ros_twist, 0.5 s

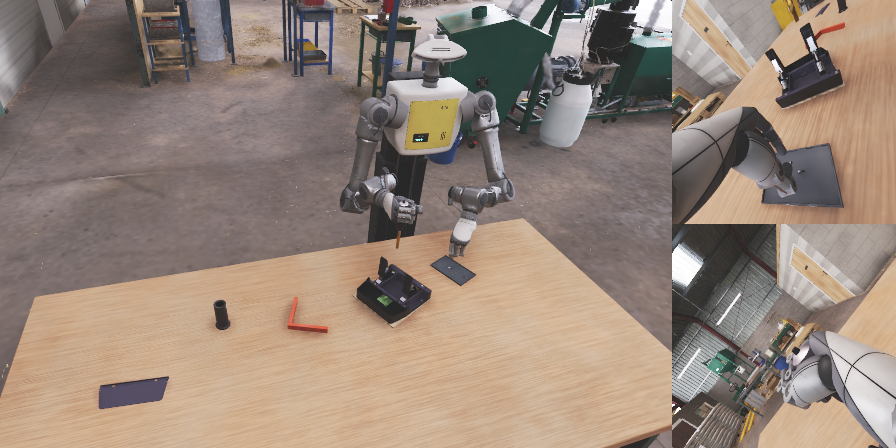R 634 -261 1101, 57 82 2, 82 -57 3, 0, tips 22 62 116, 21 39 76, 6 37 75, -10 34 69. L 565 -62 831, -1 -1 -100, -75 66 0, 5, tips 17 -36 122, 18 -66 124, 7 -47 80, -11 -44 72. Base. Camera 1684 -879 1892, -78 24 -58, 27 96 4

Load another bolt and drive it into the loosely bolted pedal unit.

right_twist: {linear: {x: 0.000, y: 0.000, z: 0.000}, angular: {x: 0.00, y: 0.00, z: 0.00}}
right_gripper: {position: 0.000}
right_thumb: {thumb_x: 0.000, thumb_y: 0.000, thumb_z: 0.000}
right_index: {index_x: 0.000, index_y: 0.000, index_z: 0.000}
right_middle: {middle_x: 0.000, middle_y: 0.000, middle_z: 0.000}
right_ring: {ring_x: 0.000, ring_y: 0.000, ring_z: 0.000}
left_twist: {linear: {x: 0.003, y: -0.001, z: -0.027}, angular: {x: -0.09, y: 0.09, z: -0.40}}
left_gripper: {position: 0.005}
left_thumb: {thumb_x: 0.000, thumb_y: 0.000, thumb_z: 0.000}
left_index: {index_x: 0.000, index_y: 0.000, index_z: 0.000}
left_middle: {middle_x: 0.000, middle_y: 0.000, middle_z: 0.000}
left_ring: {ring_x: 0.000, ring_y: 0.000, ring_z: 0.000}
cmd_vel: {linear: {x: 0.000, y: 0.000}, angular: {z: 0.000}}
